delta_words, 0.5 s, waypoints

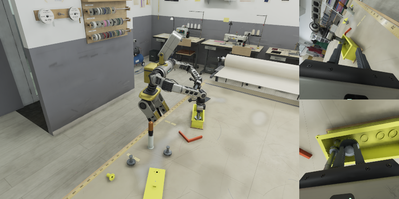R 415 904 1376, 0 100 0, 20 0 98, 24. L 441 837 1712, -40 21 -89, -23 92 32, 40. Base. Camera 982, 0 48 88, 100 -1 0

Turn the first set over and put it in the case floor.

R left 1 near 1 tipaway 0 open 15 L right 0
